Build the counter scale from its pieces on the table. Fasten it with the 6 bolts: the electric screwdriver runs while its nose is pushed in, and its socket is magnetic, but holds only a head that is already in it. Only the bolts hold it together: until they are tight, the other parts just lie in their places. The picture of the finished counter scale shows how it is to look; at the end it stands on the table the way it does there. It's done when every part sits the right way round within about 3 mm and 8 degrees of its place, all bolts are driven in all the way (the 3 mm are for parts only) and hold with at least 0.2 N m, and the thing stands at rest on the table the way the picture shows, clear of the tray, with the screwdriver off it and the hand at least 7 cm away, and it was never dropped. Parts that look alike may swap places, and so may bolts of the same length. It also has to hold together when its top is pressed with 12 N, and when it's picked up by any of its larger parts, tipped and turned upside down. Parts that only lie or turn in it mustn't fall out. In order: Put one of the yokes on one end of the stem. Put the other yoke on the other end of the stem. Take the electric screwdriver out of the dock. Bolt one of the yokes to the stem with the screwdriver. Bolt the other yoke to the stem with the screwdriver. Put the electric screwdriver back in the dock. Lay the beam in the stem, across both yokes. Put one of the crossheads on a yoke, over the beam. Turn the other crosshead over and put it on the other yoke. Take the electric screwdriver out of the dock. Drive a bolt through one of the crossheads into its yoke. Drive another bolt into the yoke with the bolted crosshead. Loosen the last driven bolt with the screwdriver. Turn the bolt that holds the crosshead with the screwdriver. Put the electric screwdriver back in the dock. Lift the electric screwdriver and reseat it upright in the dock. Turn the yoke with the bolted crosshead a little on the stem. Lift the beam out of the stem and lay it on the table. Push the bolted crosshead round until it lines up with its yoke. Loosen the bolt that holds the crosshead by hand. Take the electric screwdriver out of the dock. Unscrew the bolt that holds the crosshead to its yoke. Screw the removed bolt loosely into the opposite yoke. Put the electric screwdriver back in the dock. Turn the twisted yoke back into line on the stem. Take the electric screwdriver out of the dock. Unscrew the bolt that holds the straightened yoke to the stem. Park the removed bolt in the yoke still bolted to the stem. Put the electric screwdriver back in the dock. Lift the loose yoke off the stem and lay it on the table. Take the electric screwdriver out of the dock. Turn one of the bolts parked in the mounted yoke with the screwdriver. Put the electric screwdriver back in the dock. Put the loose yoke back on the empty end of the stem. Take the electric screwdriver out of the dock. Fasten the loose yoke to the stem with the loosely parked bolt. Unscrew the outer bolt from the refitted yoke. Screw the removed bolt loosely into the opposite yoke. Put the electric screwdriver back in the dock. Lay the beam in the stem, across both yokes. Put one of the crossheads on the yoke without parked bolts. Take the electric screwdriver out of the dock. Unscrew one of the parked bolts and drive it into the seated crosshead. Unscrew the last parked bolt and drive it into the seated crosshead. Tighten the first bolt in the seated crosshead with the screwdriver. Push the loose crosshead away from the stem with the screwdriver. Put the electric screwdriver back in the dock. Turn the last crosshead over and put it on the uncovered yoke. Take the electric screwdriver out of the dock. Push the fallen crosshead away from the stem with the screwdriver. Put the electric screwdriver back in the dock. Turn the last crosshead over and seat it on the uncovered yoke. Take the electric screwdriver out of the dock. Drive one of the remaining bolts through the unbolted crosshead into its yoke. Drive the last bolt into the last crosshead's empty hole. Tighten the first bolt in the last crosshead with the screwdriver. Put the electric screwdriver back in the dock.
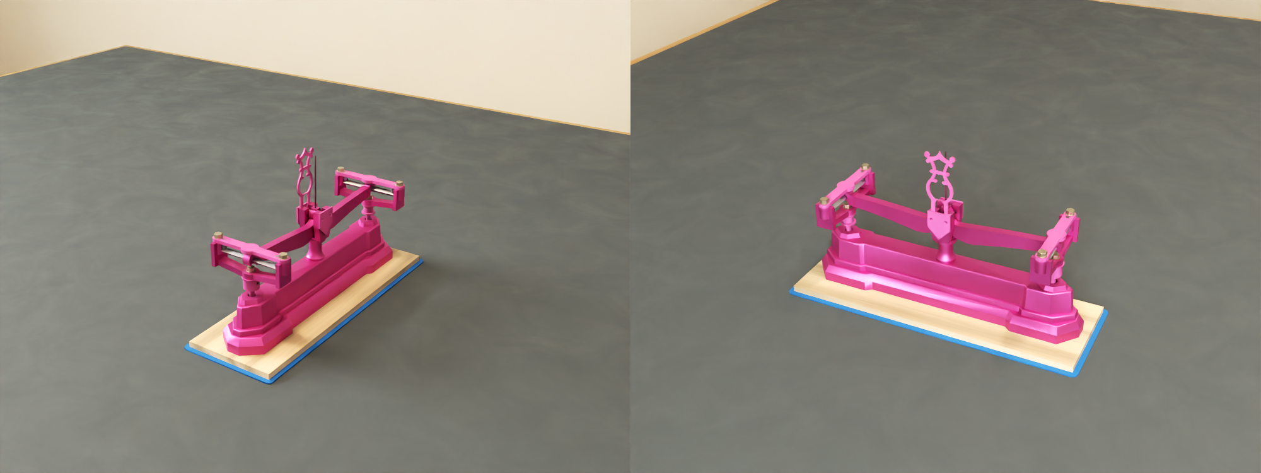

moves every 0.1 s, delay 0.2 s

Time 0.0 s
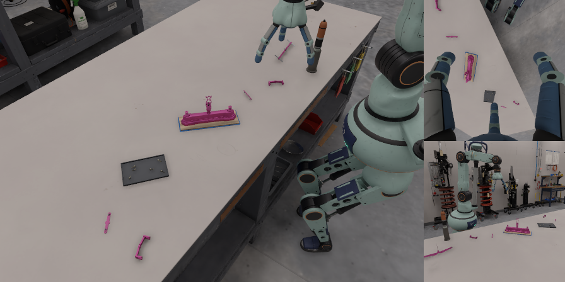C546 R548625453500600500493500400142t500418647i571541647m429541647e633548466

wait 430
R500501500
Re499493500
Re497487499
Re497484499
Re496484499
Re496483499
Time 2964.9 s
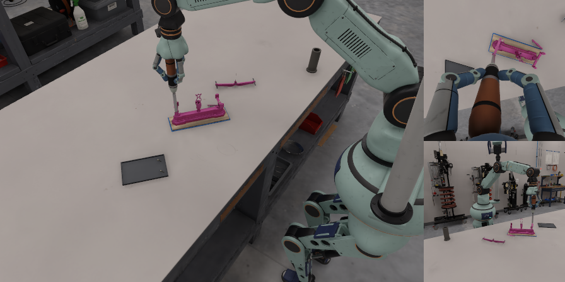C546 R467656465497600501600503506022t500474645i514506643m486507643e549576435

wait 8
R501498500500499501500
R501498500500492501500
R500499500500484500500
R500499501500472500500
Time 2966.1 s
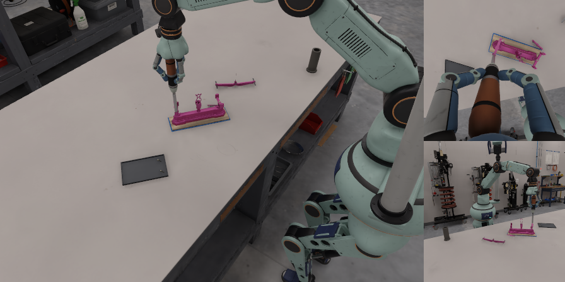C546 R467656465496600500599504511022t500474645i514506643m486507643e550575435

R500499503500461500500
R499499503500457500500
R498498502500456500500t500530483
R498498502500455500500
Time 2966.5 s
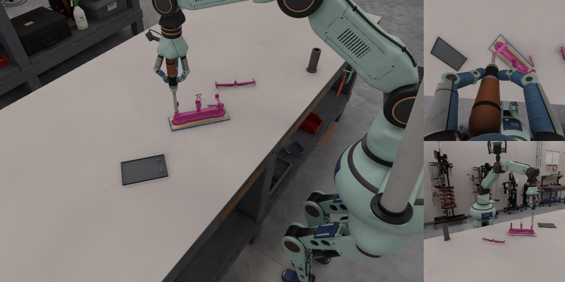C546 R467656465497600498580504560022t500474645i514506643m486507643e549577436

R498499502500456500500t500531482
R498499501500456500500
R498499501500456500500
R497499500499455500500
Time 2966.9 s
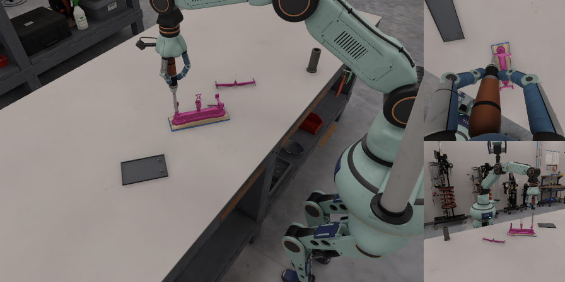C546 R466656466499600497524503597022t500474645i514506643m486507643e547580437

R498499500499455500500t500530483
R498499499500456500500t500531482
R498499498500456500500
R498499498500456500500
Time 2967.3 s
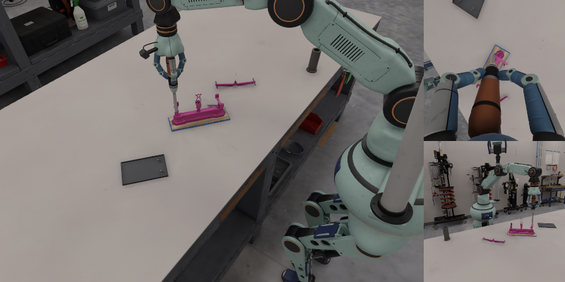C546 R465656466501600496458504591022t500474645i514507643m486507643e545583438

R498499498500456500500
R498499498499455500500
R499499497499456500500
R500499497500456500500t500530483
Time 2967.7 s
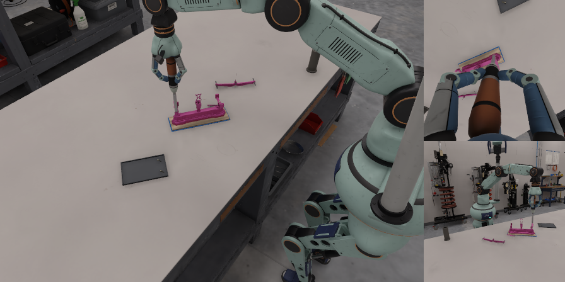C546 R464656465503600497410504544022t500474645i514507643m486507643e544586437

R500499497500456500500
R500499497500456500500t500531482
R501499497500456500500
R501499497500456500500t500530483
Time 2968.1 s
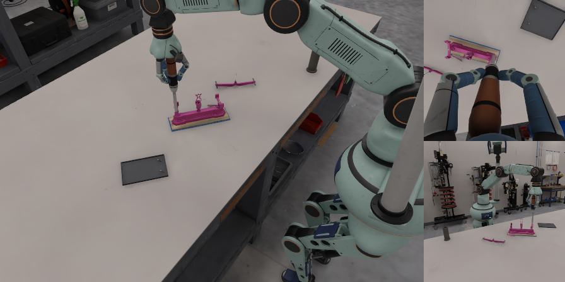C546 R463656464504600499403504478022t500474645i514506643m486507643e543585436

R501499497500456500500
R502499498500455500500
R502500498500455500500
R502500498500456500500
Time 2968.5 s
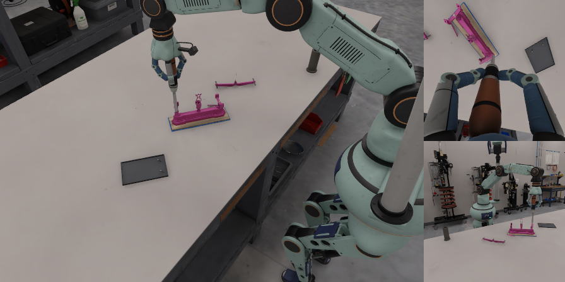C546 R464656463503600502432503427022t500474645i514506643m486507643e544584435

R503499498500456500500i478480481m521483483
R503499499500456500500
R503499500500458500500
R502499500500465500500
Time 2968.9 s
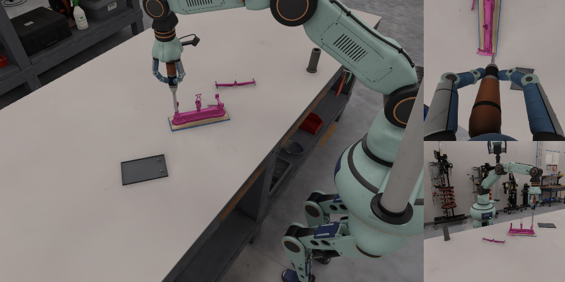C546 R465656463501600503501503400022t500474645i514506643m486507643e546579434

R502499500500475500500
R501499500500486500500
hold
hold
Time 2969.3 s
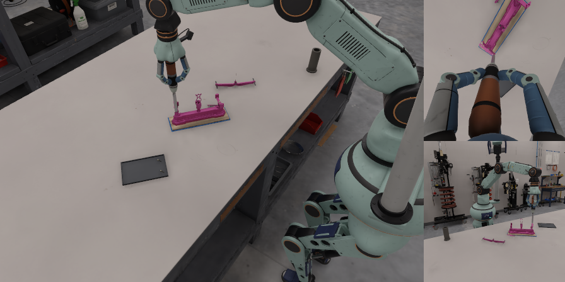C546 R466656463500600504540503408022t500474645i514506643m486507643e548578434

hold
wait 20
R500498500
R500495500
R501492499
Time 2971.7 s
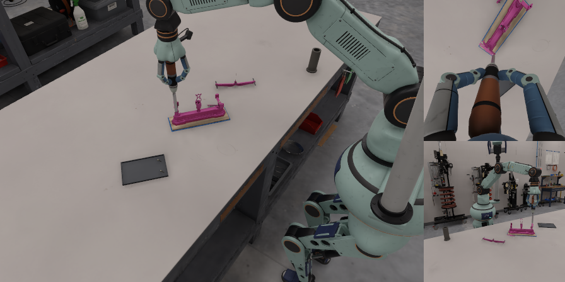C546 R466656463500600504540503408022t500474645i514506643m486507643e548578434

R501490499
R500488499m521482482
R499487499t500531482
R499488500
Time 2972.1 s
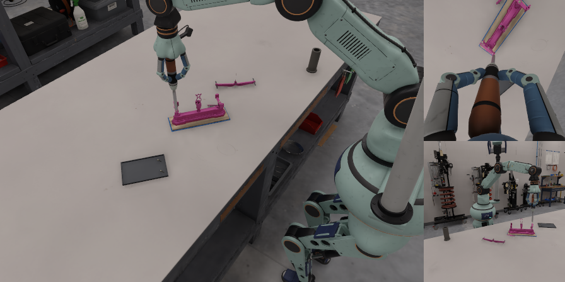C546 R466652463500600503540503408022t500474645i514506643m486507643e548577434

R500490500t500530483
R501493500
hold
hold
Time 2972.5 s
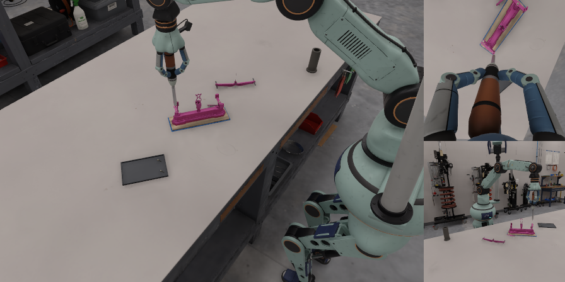C546 R466648462500600503540503408022t500474645i514506643m486507643e548576433

R500499500
hold
hold
hold
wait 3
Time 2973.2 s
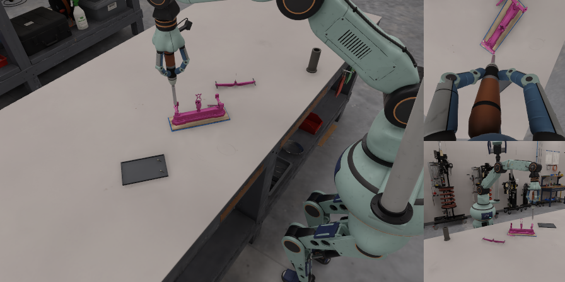C546 R466648462500600503540503408022t500474645i514506643m486507643e548576433

hold
hold
hold
hold
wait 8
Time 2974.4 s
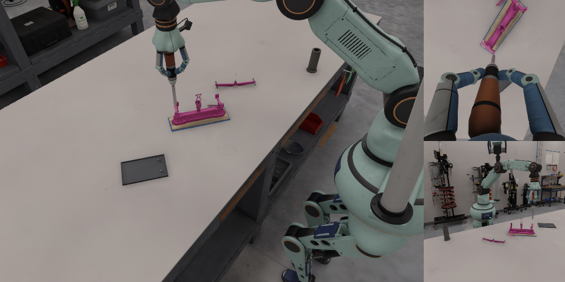C546 R466648462500600503540503408022t500474645i514506643m486507643e548576433

hold
hold
hold
hold
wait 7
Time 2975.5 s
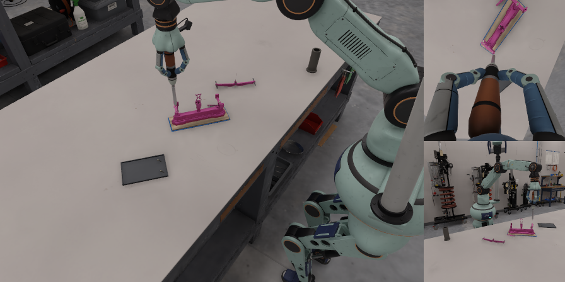C546 R466648462500600503540503408022t500474645i514506643m486507643e548576433

hold
hold
hold
hold
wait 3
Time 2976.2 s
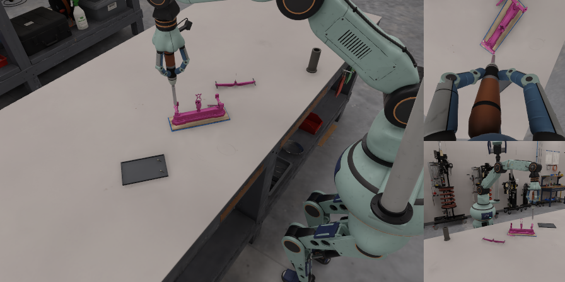C546 R466648462500600503540503408022t500474645i514506643m486507643e548576433

hold
hold
Ri478481481
hold
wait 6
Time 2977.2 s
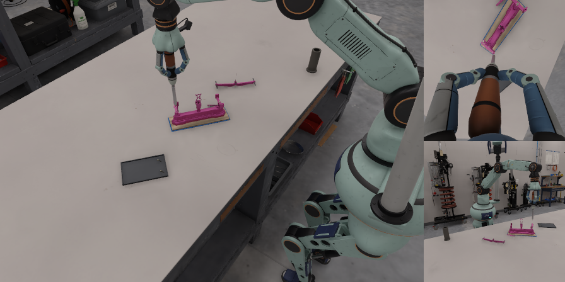C546 R466648462500600503540503408022t500474645i514506643m486507643e548576433

hold
hold
hold
hold
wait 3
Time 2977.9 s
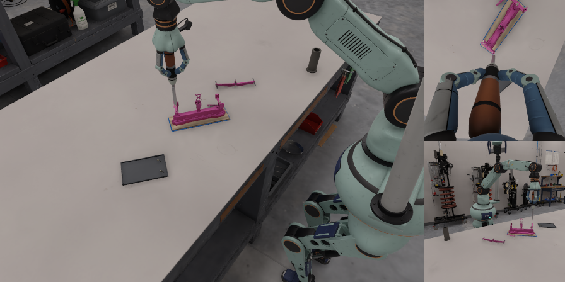C546 R466648462500600503540503408022t500474645i514506643m486507643e548576433

hold
hold
hold
hold
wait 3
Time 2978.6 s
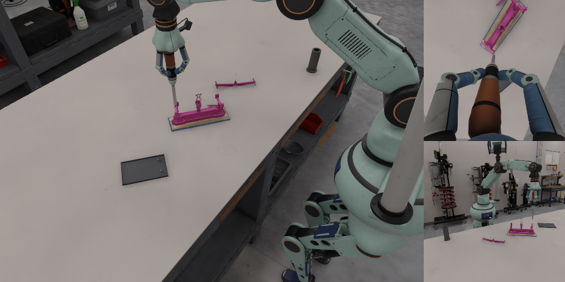C546 R466648462500600503540503408022t500474645i514506643m486507643e548576433

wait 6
R502495500500501501500
R504490502500502502500
R510482505501505503500
R516476507501507503500t500531482
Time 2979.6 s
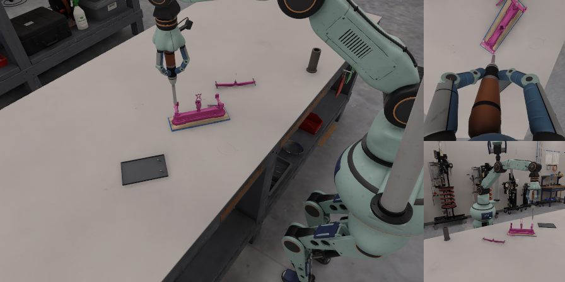C546 R466646463498600503538504408022t500474645i514506643m486507643e550574433

R524473510501510503500
R529474515501512503500t500530483
R532479520500513502500
R533487523500515501500
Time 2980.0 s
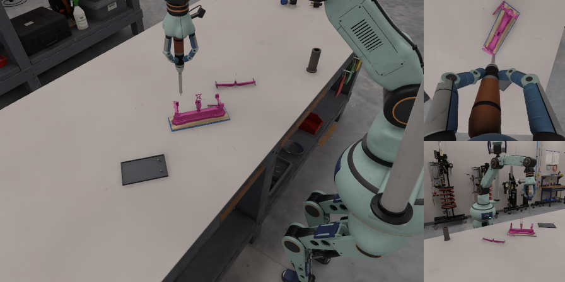C546 R474637467494600505526507404022t500474645i514506643m486507643e557566433

R533496526500515499500t500531482
R532504527500515498500
R529514526499516498500
R525522523498515497500t500530483
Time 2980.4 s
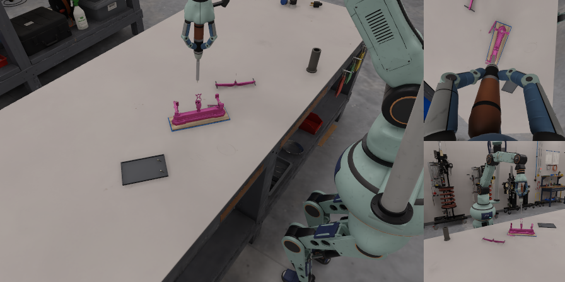C546 R490634479495600507502507400022t500474645i514506643m486507643e570556435

R519525519498513497500
R514525515499511497500
R508520510500507498500
R504514505500504498500
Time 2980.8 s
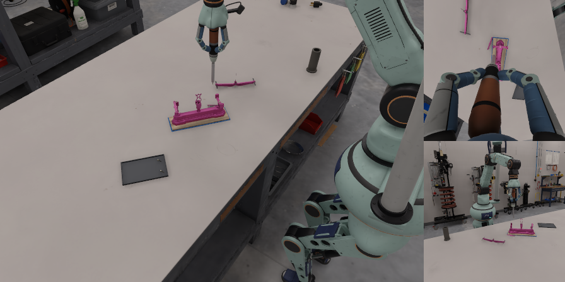C546 R499644488500600504481504402022t500474645i514506643m486507643e570558440

R501508502500502499500
R500502500500501500500
hold
Rt500531482
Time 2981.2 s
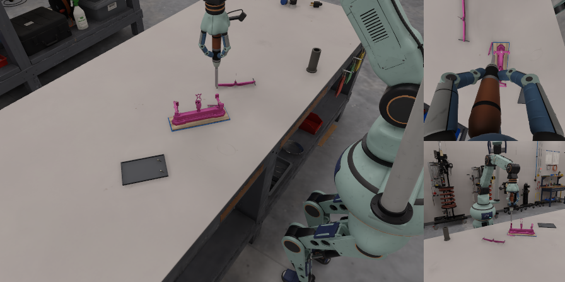C546 R500649489502600504478504403022t500474645i514506643m486507643e569559441

hold
Rt500530483
hold
hold
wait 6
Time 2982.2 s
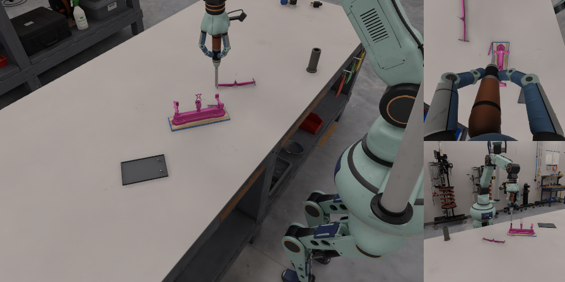C546 R500649489502600504477504403022t500474645i514506643m486507643e569559441

hold
hold
hold
hold
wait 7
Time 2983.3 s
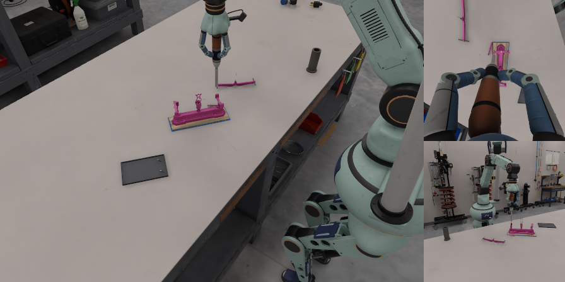C546 R500649489502600504477504403022t500474645i514506643m486507643e569559441

hold
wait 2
R501500500
R501502500
R501504500
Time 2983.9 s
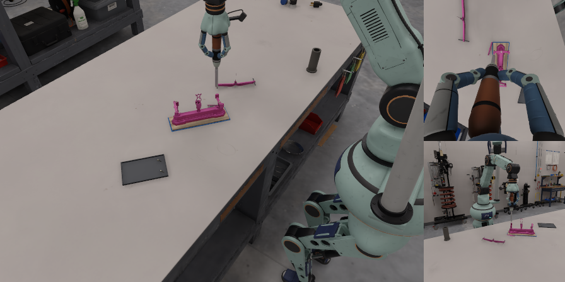C546 R500649489502600504477504403022t500474645i514506643m486507643e569559441

R501505499
R501504499
R501504499
R501504499
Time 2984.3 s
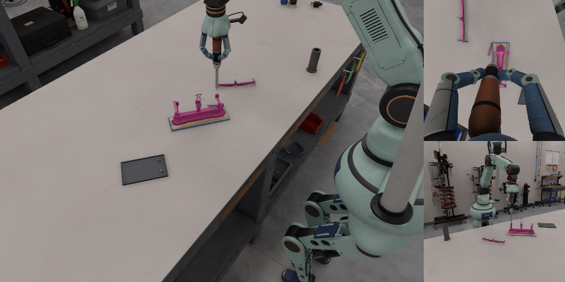C546 R501651489502600504477504403022t500474645i514506643m486507643e569560441

R501504499
R501504499
R501504500
R500504500
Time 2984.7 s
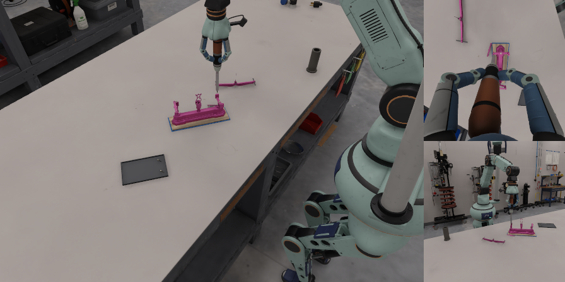C546 R501653488502600504477504403022t500474645i514506643m486507643e569560442

R500503500
R500503500
R500503500
R500502500
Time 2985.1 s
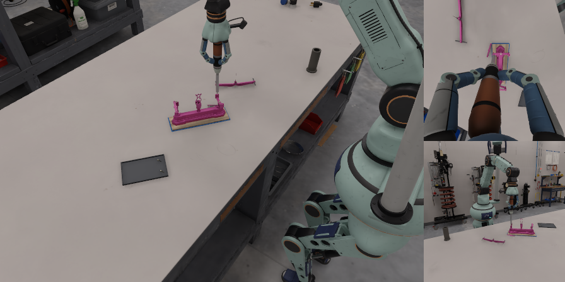C546 R501655489502600504477504403022t500474645i514506643m486507643e568560442

R500501500
hold
hold
hold
